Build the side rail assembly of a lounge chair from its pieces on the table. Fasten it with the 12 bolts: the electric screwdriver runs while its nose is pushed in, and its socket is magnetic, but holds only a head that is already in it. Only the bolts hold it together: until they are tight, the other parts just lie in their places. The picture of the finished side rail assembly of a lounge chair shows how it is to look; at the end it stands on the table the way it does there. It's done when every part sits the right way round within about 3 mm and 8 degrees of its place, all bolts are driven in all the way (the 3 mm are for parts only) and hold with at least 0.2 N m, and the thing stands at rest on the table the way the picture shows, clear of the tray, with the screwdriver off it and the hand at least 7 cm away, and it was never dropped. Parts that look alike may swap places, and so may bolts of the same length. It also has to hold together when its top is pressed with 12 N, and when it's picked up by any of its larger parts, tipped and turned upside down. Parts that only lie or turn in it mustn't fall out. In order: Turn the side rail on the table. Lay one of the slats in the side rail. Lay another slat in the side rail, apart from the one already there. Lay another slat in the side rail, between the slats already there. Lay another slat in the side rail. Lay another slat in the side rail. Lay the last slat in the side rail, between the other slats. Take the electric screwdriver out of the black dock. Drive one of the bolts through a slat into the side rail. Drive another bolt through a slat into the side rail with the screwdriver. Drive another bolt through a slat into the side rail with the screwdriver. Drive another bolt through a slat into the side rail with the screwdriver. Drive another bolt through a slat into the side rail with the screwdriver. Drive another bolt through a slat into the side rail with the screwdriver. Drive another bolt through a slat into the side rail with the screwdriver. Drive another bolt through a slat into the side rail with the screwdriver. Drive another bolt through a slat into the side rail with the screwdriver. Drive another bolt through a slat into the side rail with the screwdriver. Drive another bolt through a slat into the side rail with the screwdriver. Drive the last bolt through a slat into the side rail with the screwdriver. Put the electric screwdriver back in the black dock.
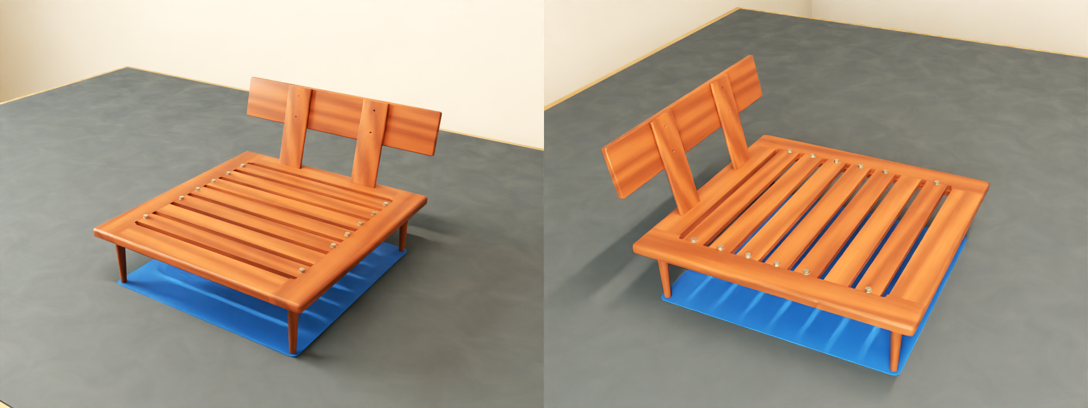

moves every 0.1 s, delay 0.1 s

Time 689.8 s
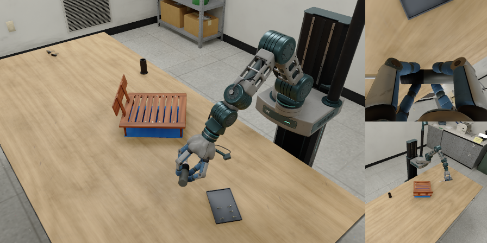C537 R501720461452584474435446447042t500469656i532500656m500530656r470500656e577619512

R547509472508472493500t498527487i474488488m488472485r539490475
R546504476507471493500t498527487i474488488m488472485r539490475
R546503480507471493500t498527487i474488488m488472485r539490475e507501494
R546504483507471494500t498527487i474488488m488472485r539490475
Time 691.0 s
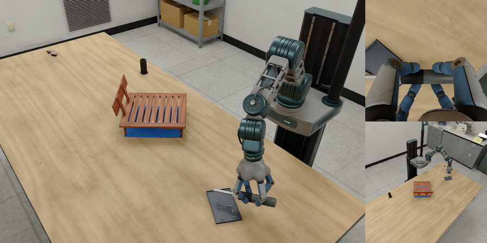C537 R561726439512597478534475410042t500469656i532500656m500530656r470500656e583620504

R536499505502473496500t498527487i474488488m488472485r539490475
R531504506502476496500t498527487i474488488m488472485r539490475
R521510505501483497500t498527487i474488488m488472485r539490475
R509514502500490498500t498527487i474488488m488472485r539490475
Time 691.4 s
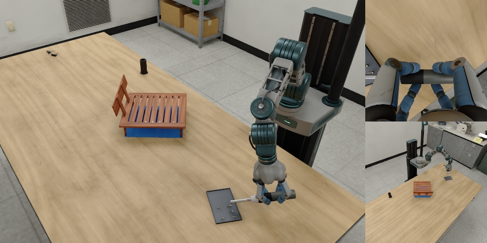C537 R578726441526596489568474432042t500469656i532500656m500530656r470500656e584622500

R502514501500496499500t498527487i474488488m488472485r539490475
R499512500t498527487i474488488m488472485r539490475
R498508501t498527487i474488488m488472485r539490475
R497505501t498527487i474488488m488472485r539490475
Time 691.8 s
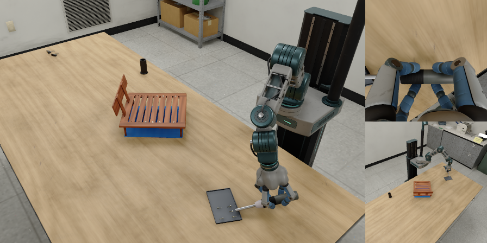C537 R579732442528596491572473436042t500469656i532500656m500530656r470500656e583624498

R498503501t498527487i474488488m488472485r539490475
R499502500t498527487i474488488m488472485r539490475
Rt498527487i474488488m488472485r539490475
Rt498527487i474488488m488472485r539490475
